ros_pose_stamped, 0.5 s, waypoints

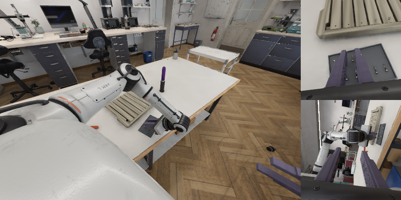R 433 -177 980, 0 100 0, 1 0 -100, 46. L 420 301 800, -1 76 -65, 100 2 0, 18. Base. Head 38 42. Camera 135 52 1337, 58 46 -67, 62 -78 0
right_pose: {position: {x: 0.4328, y: -0.1767, z: 0.9795}, orientation: {x: -0.708, y: -0.002, z: -0.001, w: 0.707}}
right_gripper: {position: 0.0460}
left_pose: {position: {x: 0.4197, y: 0.3007, z: 0.7995}, orientation: {x: -0.635, y: -0.647, z: -0.295, w: 0.301}}
left_gripper: {position: 0.0181}
base: {forward: 0.0000, left: 0.0000, turn_left: 0.000}
head: {pan: 0.670, tilt: 0.736}

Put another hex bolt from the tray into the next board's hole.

left_pose: {position: {x: 0.4211, y: 0.3012, z: 0.7788}, orientation: {x: -0.627, y: -0.655, z: -0.291, w: 0.305}}
left_gripper: {position: 0.0141}
head: {pan: 0.673, tilt: 0.736}
